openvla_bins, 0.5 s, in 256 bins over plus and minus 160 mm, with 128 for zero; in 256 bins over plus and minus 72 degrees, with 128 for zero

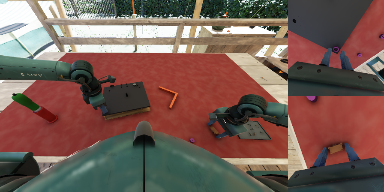R 352 167 476, 0 64 77, -22 -75 63, 56. L -197 58 470, 0 64 77, 49 67 -56, 29. Base. Head 0 50. Camera 487, 0 -64 -77

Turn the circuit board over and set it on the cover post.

128 130 132 128 128 128 129 128 128 128 128 128 128 68 128 128 128 128 128
